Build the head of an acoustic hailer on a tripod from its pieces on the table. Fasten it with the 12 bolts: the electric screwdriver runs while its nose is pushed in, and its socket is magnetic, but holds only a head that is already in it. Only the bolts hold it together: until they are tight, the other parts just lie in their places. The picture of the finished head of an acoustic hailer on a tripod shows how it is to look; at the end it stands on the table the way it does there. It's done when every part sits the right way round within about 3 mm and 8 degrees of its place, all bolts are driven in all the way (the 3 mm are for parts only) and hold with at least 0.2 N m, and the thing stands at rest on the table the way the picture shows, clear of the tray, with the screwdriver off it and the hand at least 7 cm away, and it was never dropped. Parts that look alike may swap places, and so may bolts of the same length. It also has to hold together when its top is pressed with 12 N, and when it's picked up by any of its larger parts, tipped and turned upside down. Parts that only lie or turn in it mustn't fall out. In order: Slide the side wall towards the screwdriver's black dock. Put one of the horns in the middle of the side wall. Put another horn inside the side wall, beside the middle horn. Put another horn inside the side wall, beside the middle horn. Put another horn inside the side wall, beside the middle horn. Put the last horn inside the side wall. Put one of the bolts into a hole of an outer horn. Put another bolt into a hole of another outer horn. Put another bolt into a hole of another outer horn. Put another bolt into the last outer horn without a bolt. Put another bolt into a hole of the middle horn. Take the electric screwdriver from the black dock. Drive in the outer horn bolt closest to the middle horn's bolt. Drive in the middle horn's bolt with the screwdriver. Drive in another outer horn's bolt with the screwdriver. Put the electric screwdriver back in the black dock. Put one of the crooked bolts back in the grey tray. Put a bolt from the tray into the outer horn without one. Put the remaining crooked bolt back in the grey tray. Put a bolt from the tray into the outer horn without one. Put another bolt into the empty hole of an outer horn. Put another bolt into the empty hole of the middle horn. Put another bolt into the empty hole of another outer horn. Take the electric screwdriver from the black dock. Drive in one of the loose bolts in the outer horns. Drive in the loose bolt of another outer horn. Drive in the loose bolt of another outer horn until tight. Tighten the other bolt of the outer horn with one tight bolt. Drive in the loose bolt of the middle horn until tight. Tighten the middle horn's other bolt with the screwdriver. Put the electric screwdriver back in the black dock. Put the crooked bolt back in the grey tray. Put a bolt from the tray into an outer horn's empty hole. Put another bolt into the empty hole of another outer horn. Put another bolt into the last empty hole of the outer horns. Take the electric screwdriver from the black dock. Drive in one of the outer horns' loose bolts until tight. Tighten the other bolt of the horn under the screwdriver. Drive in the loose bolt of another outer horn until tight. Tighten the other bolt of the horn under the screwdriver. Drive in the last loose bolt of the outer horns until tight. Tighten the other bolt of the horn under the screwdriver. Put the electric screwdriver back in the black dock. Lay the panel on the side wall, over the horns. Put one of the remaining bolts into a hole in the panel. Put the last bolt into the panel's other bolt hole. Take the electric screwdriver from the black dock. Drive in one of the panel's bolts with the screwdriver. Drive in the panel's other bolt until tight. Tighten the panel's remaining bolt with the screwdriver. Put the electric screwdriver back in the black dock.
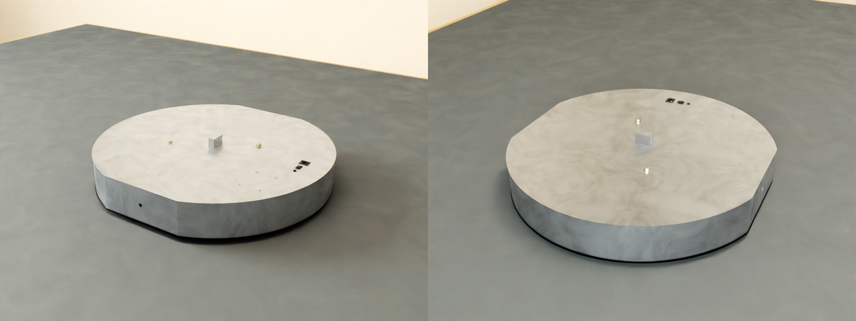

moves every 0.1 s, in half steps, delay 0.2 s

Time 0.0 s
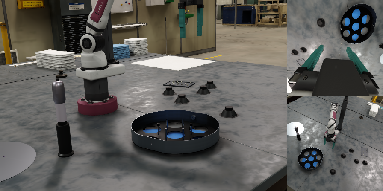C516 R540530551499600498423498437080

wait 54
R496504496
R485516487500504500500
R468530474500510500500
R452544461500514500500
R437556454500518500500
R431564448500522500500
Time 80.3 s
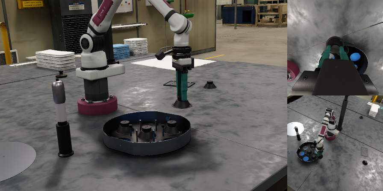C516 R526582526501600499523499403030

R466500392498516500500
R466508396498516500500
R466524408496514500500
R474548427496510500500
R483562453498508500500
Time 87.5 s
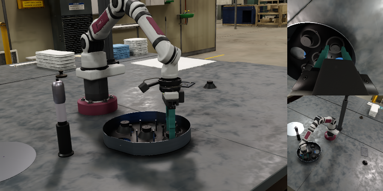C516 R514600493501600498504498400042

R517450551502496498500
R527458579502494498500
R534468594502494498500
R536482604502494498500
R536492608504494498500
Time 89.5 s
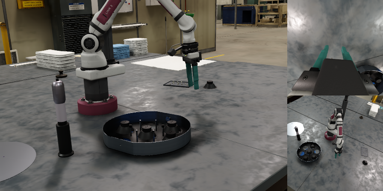C516 R546584584511599501526498404045

R536496608504492496500
R536496606504492494500
R536498606504492494500
R538498606504492496500
R538494606504492496504
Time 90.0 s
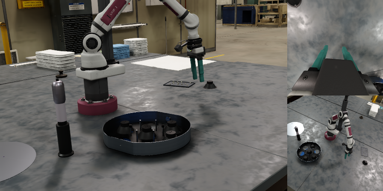C516 R556584611515599503533498405049

R538494604504492496500
R538496602504492496500
R536500602504492496500
R536502606504492494497
R538506604504494494500
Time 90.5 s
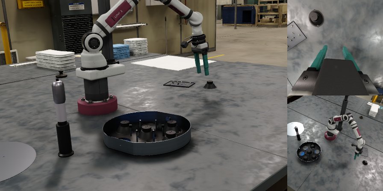C516 R566582637517598505539498408053

R538514598504494496507
R535522582
R528530564504496496500
R521532545
R516532525
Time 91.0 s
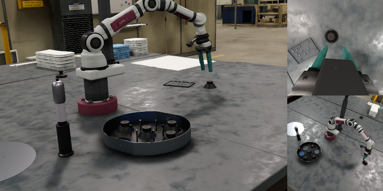C516 R574586660519598507543498410050

R509524512502498498500
R504512506
hold
hold
hold
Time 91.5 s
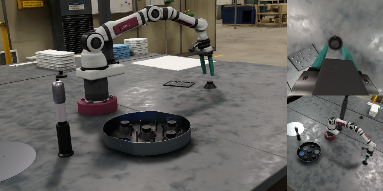C516 R577591665520598508545498410050

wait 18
R500508500500500500503
R502524500
R504536500500500500497
R504540500
R504536500500500500495
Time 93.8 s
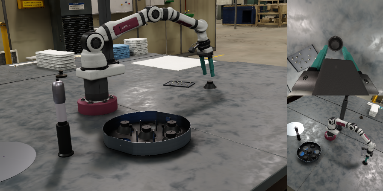C516 R577594665520598508545499410053

R504530502
R504520502
R502510500
hold
hold
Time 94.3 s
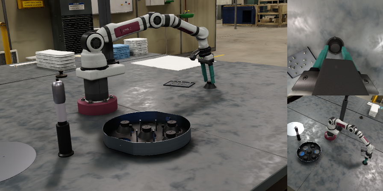C516 R578602665520598508545499410045

hold
R500500500500500500460
R500500500500500500460
R500500500500500500460
R500500500500500500462
hold
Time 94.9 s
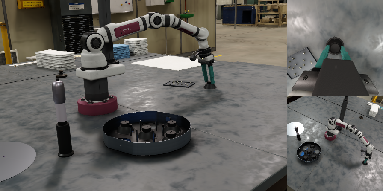C516 R578602665520598508545499410030

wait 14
R500496500
R500478498
R495458490500502500500
R482448465500508500500
R468450440500514500500
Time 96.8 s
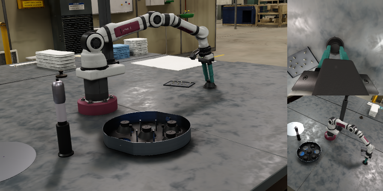C516 R578598664520598509544499410029

R459460418498516502500
R452474407498516502500
R452484399498518502500
R452488397498520502500
R454492393498520504500
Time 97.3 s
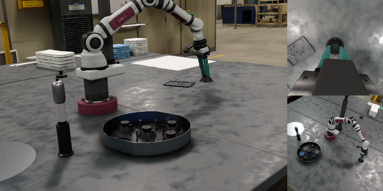C516 R568589645522597507532499405029

R451494391498520504500
R452496393498522502500
R454498393496522502500
R454498393496522502500
R452496395498522502500
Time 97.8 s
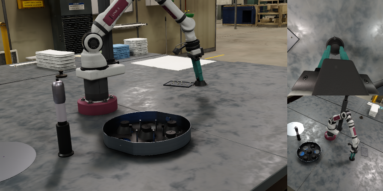C516 R556587618523597503515499401029

R450496397498522502500
R450496397498522502500
R452496397498524502500
R454496397498524502500
R452494397498524502500
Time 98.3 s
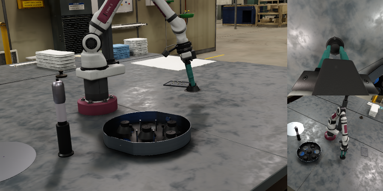C516 R544586592522597499496500400029

R452492399496522502500
R452494399496522502500
R452496397498524502500
R452494395498524502500
R452492393498524502500
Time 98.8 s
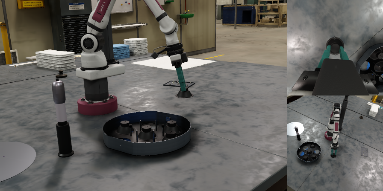C516 R532584566521598495476500403029

R450494395496524502500
R448496395496524502500
R448496395498522502500
R450494393498522502500
R449494391498522502500
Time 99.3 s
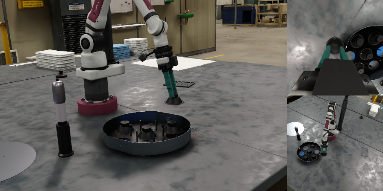C516 R519583540520598491458500409029

R449494391496522502500
R449494391496522502500
R451494391498520502500
R449496391498520502500
R448500393496520500500
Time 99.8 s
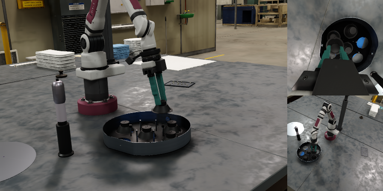C516 R507581513517598488442500419029

R450506395496520500500
R454514401498518502500
R463534416498516502500
R474556435498514500500
R484566463
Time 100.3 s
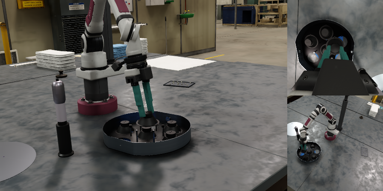C516 R495584488514598485430500429029

R491564486
R496552498
R500536500
R500518500
hold
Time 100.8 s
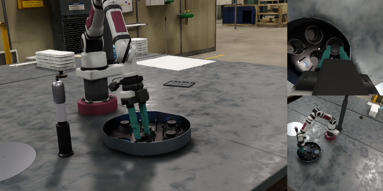C516 R493598484514598484427499431029

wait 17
R500502500
R502504502
hold
hold
hold
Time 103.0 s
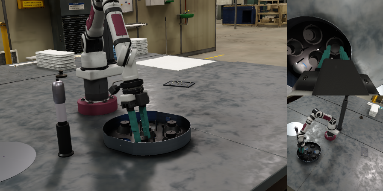C516 R493600484514598484427499431029

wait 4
R500502500
R500504500
hold
hold
hold
R500504500
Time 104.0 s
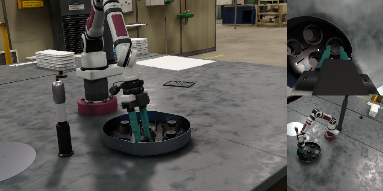C516 R493600484514598484427499431029

hold
hold
hold
hold
hold
hold
R500504500500500500514
R500504500500500500512
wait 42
R500494502
R500476502500498500500
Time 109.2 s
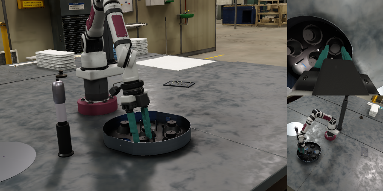C516 R493600484514598484427499431041

R505456510500496500500
R516450537502490500500
R530454568502486502500
R539468590500482502500
R546484601500480502500
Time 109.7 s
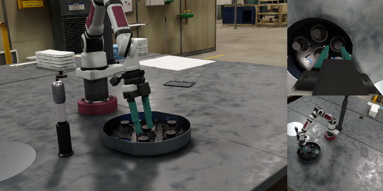C516 R496591491515598484432499427041

R548496607502480500500
R547500609502478500500
R544502608502476500500
R543502610504476502500
R543504612504476502500
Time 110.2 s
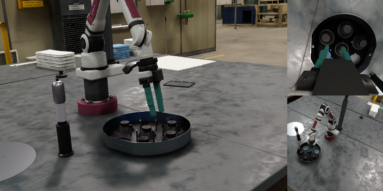C516 R508588518516598486446497416041

R543502612502476500503
R539504610502476500500
R535504610504474500495
R535506610504474500500
R535506612504474500492
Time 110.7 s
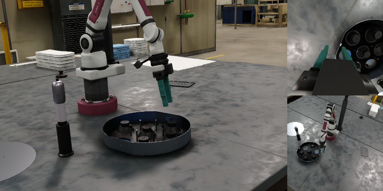C516 R518589545517598490465496406040

R533506610502474502500
R531506610502474502496
R529504611504474500500
R527504613504472500496
R527502615504472502500
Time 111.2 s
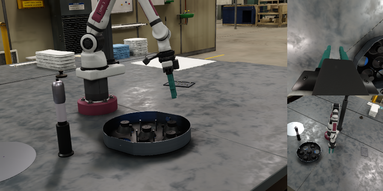C516 R526591572518598493487496401028

R527502617504474502496
R527502615504474500500
R525502615504474500496
R523504617504474502500
R523504619504474502497
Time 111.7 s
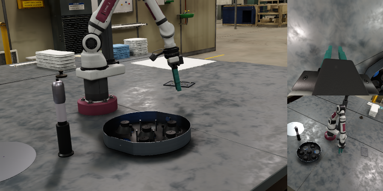C516 R532591600518598498510496401016

R523504617504472500500
R521504617504472500500
R517504617502474502500
R515502617502476502500
R515502617504476500500
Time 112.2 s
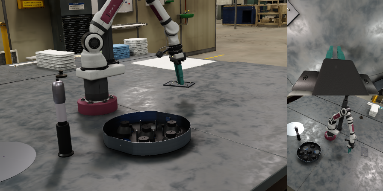C516 R538592629516599501532496405013

R515504615504474500500
R517504615504476502500
R517504615502476502500
R515504615502478500500
R513504613504478500500
